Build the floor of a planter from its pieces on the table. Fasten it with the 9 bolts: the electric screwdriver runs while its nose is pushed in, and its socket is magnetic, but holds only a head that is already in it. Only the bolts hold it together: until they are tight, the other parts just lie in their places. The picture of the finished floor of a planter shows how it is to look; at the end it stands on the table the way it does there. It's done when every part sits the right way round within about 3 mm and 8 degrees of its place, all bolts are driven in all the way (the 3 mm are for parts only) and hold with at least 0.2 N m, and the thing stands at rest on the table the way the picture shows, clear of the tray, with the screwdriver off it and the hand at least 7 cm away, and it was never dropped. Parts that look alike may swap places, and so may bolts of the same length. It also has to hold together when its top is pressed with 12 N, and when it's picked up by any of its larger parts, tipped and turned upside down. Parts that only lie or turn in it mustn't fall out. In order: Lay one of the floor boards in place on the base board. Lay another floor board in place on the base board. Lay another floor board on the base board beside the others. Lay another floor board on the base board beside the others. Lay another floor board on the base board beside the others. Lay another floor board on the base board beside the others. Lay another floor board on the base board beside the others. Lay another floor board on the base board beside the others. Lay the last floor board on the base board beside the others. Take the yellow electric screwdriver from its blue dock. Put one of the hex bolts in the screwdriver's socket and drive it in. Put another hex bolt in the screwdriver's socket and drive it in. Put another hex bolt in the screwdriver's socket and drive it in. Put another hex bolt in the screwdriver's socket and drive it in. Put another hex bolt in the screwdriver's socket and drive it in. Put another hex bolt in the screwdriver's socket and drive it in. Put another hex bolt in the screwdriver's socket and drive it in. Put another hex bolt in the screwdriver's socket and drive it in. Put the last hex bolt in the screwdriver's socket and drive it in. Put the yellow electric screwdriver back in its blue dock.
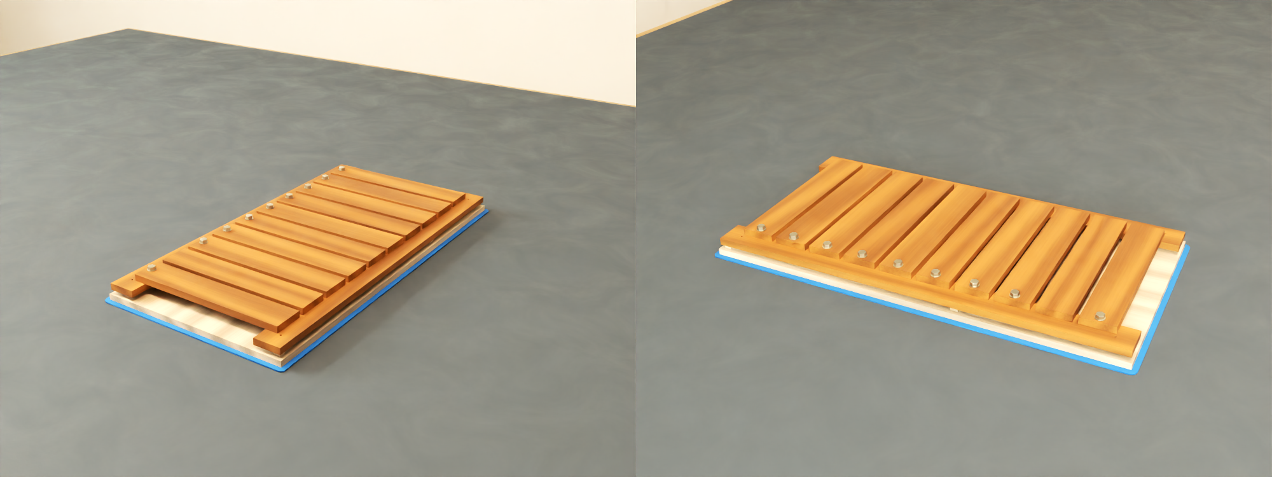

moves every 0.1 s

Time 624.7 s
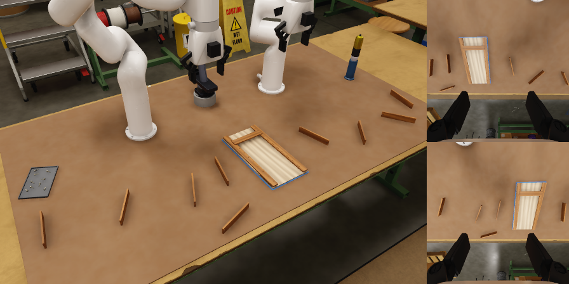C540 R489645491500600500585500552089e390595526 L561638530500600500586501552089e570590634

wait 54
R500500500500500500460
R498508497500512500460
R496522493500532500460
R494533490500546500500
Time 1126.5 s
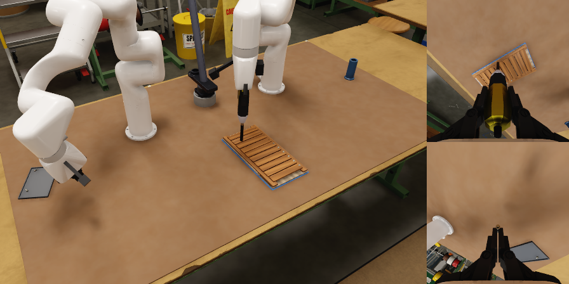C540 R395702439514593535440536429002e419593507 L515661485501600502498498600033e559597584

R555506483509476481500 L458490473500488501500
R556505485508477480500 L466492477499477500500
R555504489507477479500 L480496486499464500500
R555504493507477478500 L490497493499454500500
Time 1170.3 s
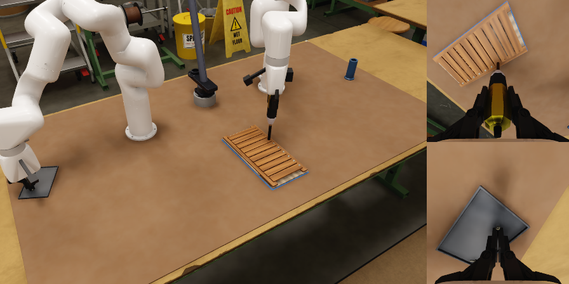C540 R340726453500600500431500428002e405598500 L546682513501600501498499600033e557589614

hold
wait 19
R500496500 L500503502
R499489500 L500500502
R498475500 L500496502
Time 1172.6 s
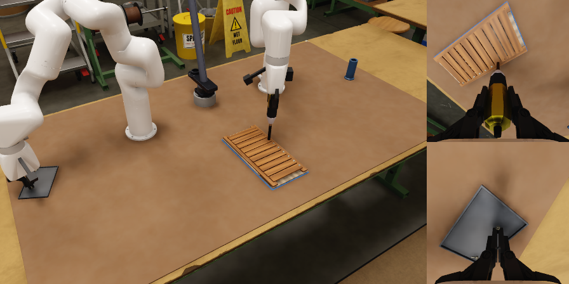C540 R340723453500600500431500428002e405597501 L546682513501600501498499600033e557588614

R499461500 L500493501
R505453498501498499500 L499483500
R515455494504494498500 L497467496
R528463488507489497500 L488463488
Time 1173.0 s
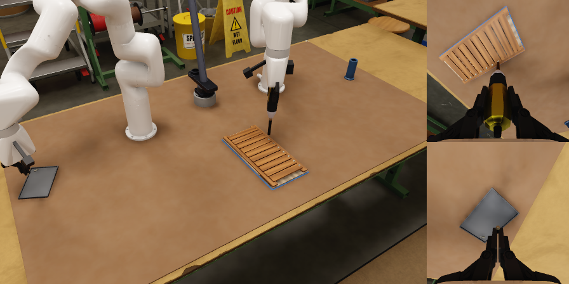C540 R342707452501600501433501425002e409592513 L546675513501600501498499600033e557588616

R540475483510485495500 L474469477
R549488480513482493500 L462479469
R551496479513482493500 L460485467
R552501480512482492500 L461488466
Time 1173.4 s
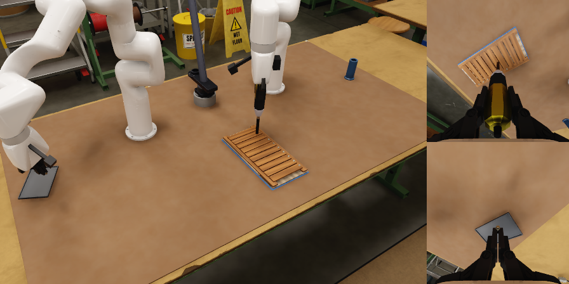C540 R363700444507598519456520412002e413592512 L531665500501600501498499600033e559590603

R552504482511481491500 L460491465
R552506482511482489500 L459490465
R553506481510482488500 L458489465
R553505481510483486500 L460489466499494501500
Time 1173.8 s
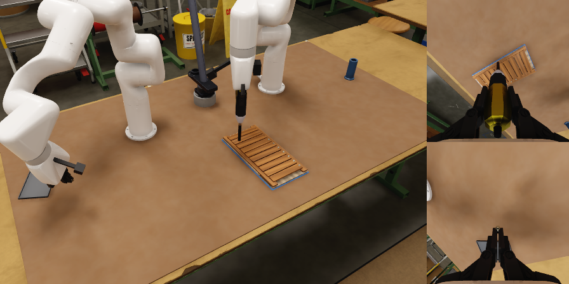C540 R385702437513592536485538409002e415595502 L514661485501600502497498600033e558597584

R552505484510483485500 L464490469499485501500
R553506487509484484500 L474492476499472500500
R555506489509484484500 L483495488499459500500
R554505493509484484500 L492496496499451500500
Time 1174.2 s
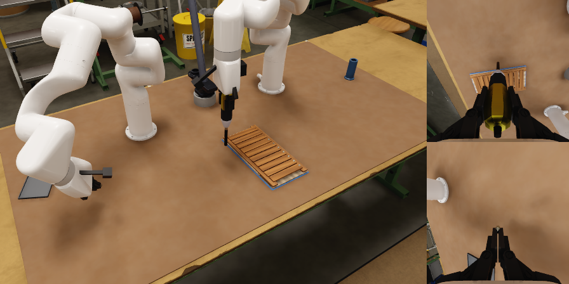C540 R408704432522582552516550415002e418601491 L504659477500600502452499588033e552606571

R554505497509484483500 L498497499499449500500
R554504500508485483500 L500497500499453500500
R556502503508485483500 L500498501500458500500
R555502508508486483500 L500498501500470500500
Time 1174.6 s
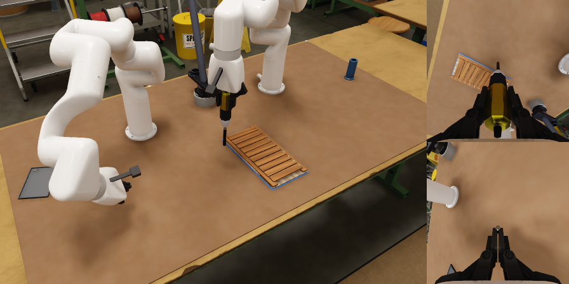C540 R431705433526569567546552428002e421608482 L504659477499600502409499541033e550606572

R553503514508486482500 L500499500500485500500
R552504518508487482500
R554503520508487482500
R552503521507489483500 L500499500500500500500
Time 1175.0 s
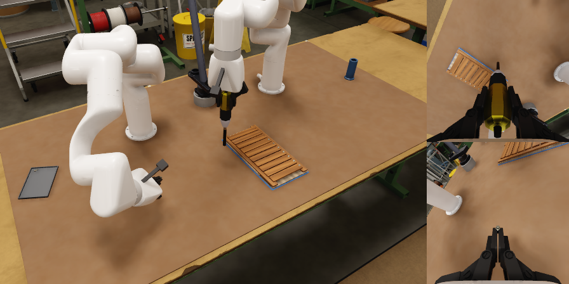C540 R453706440528554580571544445002e425614477 L504659477499600501406499534033e550605572

R551503523507490482500e513510492
R550503524506492481500
R551502525506493481500
R550501525506494481500
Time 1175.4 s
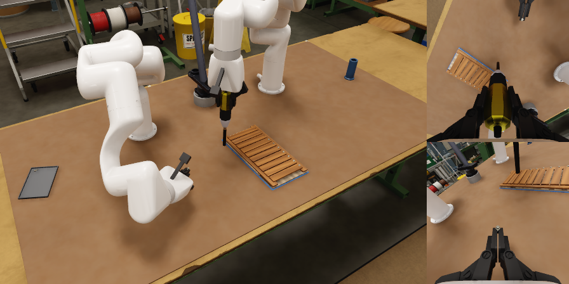C540 R474707451530538588587527459002e429618474 L504659477499600501406499534033e550605572

R552502527507494480500
R550502527506495480500
R545502525505496482500
R538501526504498486500
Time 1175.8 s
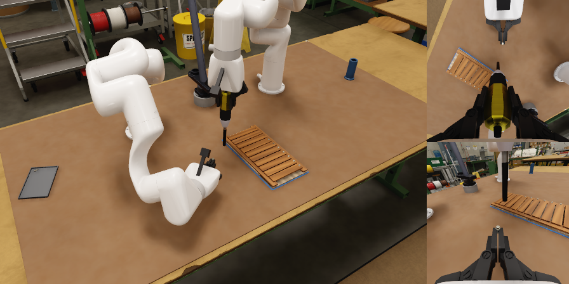C540 R495708462531522593594505467002e433624471 L504659477499600501406499534033e550605572

R528502529503499491500
R518502529501500495500
R512501528
R508500522
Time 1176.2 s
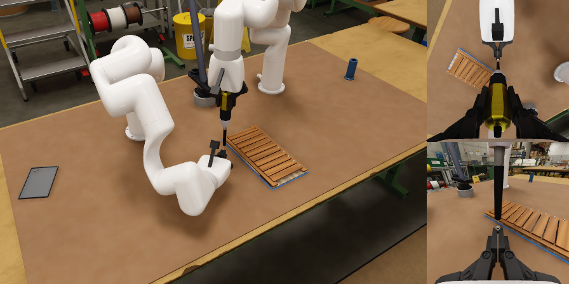C540 R502709475531517593595500468002e436623472 L504659477499600501406499534033e550605572

R503499511
hold
R500499499
hold
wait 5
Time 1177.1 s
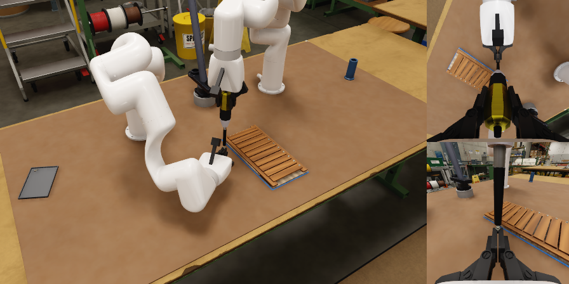C540 R502708476532518593595500468002e436621473 L504659477499600501406499534033e550605572

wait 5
R500498500
R499494499
R499493498
R500495498
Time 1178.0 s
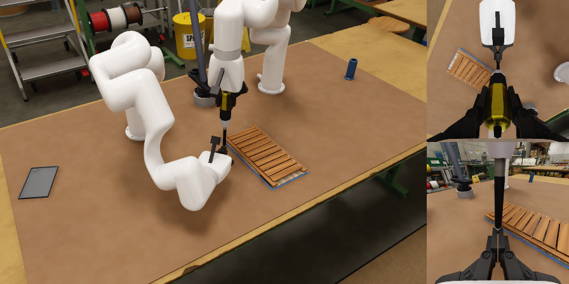C540 R502707475532518593595500468002e436620474 L504659477499600501406499534033e550605572

hold
hold
R500499500
hold
hold
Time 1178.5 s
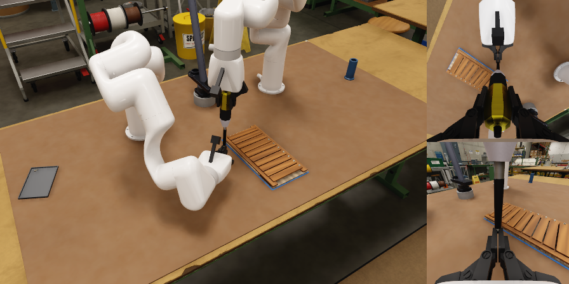C540 R502706475532518593595500468002e435620474 L504659477499600501406499534033e550605572

hold
R500500500
hold
R500499500
R499499501 L500499500500501500500
L500499500500510500500
R499499501 L499499500500520500500
L499499500500526500500
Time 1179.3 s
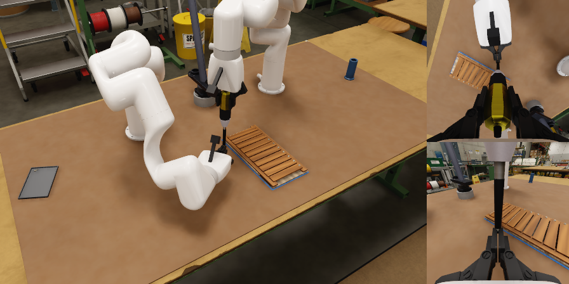C540 R502706475532518593595500468002e435619474 L504659478499600502412498547033e550606572

R500499500 L499500500500527500500
L500500501500527500500
R501499500 L499500501500527500500
L499500501500527500500
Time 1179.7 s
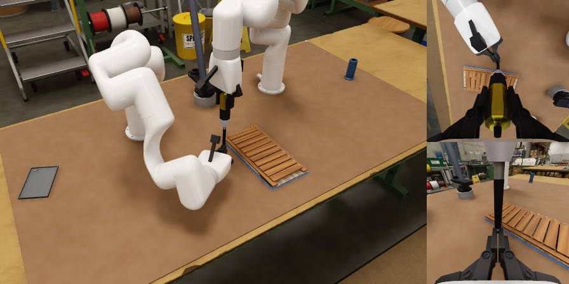C540 R502706476532518593595500468002e435619474 L503659478500600501437499578033e551606572

L499500500500528500500
L500501500500527500500
L500499500500527500500
L499499500500527500500
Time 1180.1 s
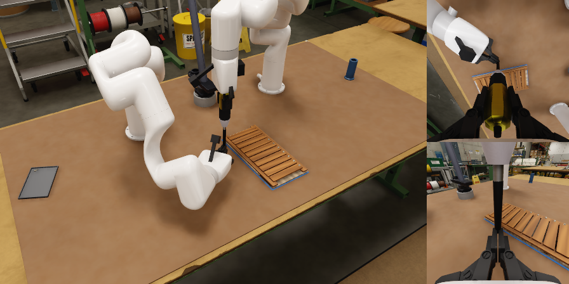C540 R502705475532518593595500468002e435619474 L503659478501600501473500596033e551606571

L500499500501525500500
Re504499501 L499499500500509500500
R500500500 L500499500500491500500
L500499500500488500500
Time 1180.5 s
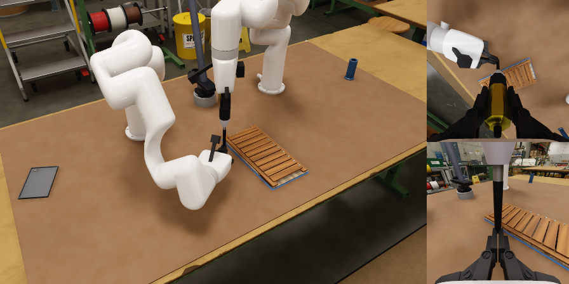C540 R502705476532518593595500468002e436619475 L503659478501600501487499599033e552606571

R500501500
hold
hold
hold
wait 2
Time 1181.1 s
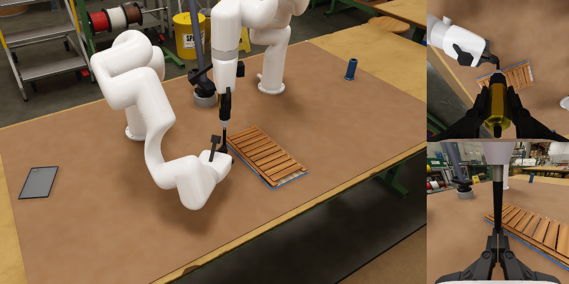C540 R502706476532518593595500468002e436619475 L503659478501600501482499598033e551606571

R500500500500500500514
R500500500500500500505
hold
hold
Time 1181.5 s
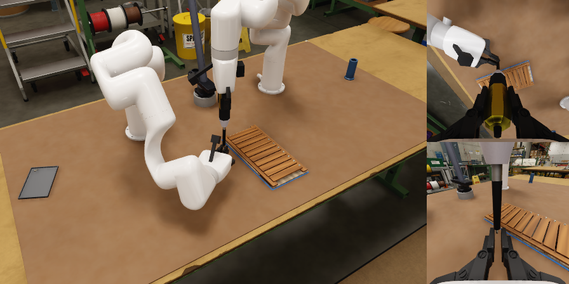C540 R502706476532518593595500468011e436619475 L503659478501600501482499598033e551606571

hold
hold
R499500498
R497500492
R494499486
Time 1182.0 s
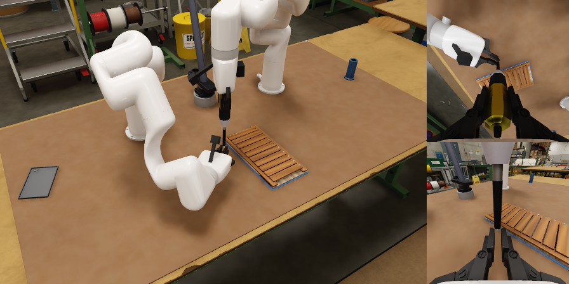C540 R502706475531518593595500468011e436620474 L503659478501600501482499598033e551606571

R493499484
R495500488
R498500495
hold
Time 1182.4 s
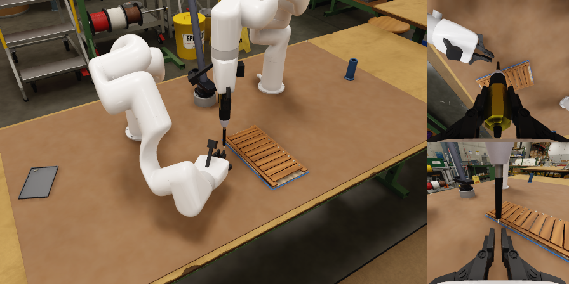C540 R500706470532518593595500468011e435622472 L503659478501600501482499598033e551606571

hold
R500500500
hold
hold
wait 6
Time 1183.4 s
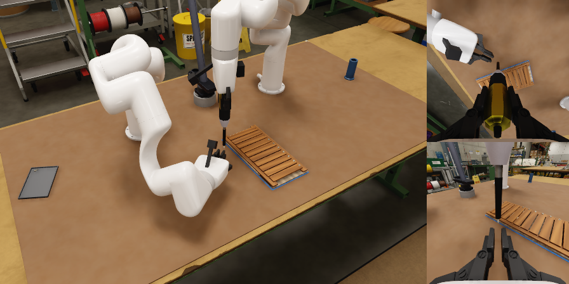C540 R500705469532518593595500468011e435622472 L503659478501600501482499598033e551606571

hold
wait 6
R499500499 L502499502
R496498491500500501500 L513501513500501500500
R490495480500501503497 L526503525500503500500
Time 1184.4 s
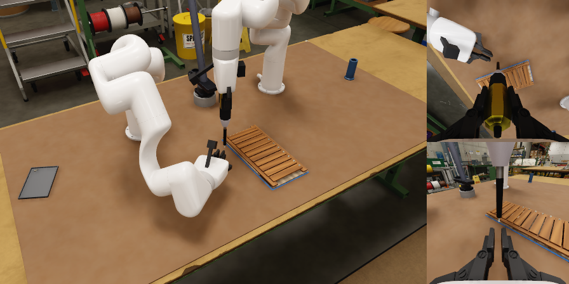C540 R499705468531518593595500468011e435622472 L505660480501600501483499599033e553604573

R476496472499503510500 L535504535500504501500
R462500471499504519500 L538505540500504500500
R455502474499506526500 L539504539500504500500
R453502476499508530500 L542503538501504500500
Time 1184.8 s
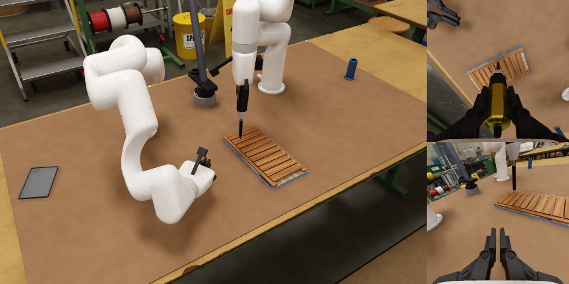C540 R486705457531527591590523462006e432621472 L519662495500600500489500599033e558592594

R451502478498510532500 L542503538501504500500
R452502480498511531500 L539504539501504499500
R451501480498512531500 L538506540500504499500
R450501481498513530500 L537512539500503500500
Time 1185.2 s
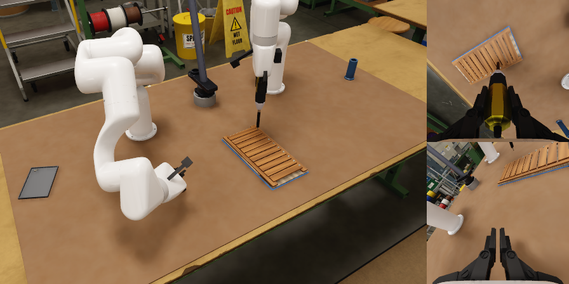C540 R468705448530542586568554450006e429616476 L534664510501600500494500600033e556588616

R451501482497515528500 L525520529500503500500
R450501483497518527500 L511527515
R447503486497522527500e495487512 L503527506
R447502489497522526500 L500519500
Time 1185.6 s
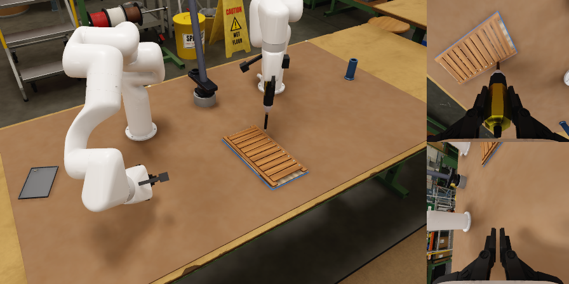C540 R443706440530559575520573434006e426610480 L543675520501600501497499600033e555589623

R449501493497523525500 L499508498
R448501498497524525500
R447501501496524525500
R447502504496525525500
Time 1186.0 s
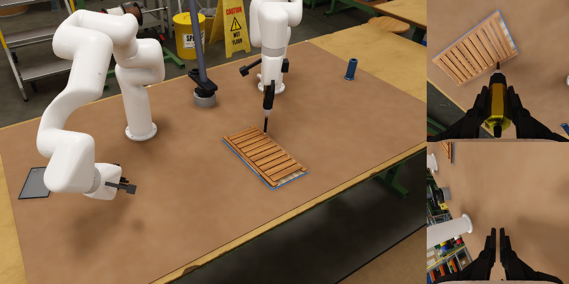C540 R424706438530572563476569432006e423604487 L543677520501600500497500600033e555589622

R449504507496525524500 L500499500
R449506511496526524500
R451505515496526523500
R453503519496525521500
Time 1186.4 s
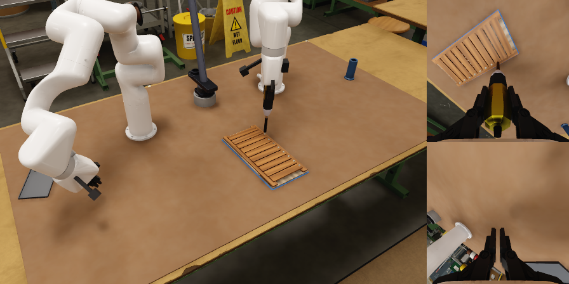C540 R402708441524584548431550447006e420598496 L543677520501600500497500600033e555589622

R452502522495525520500
R452501524495525520500
R454501525494525518500
R454502526493526516500
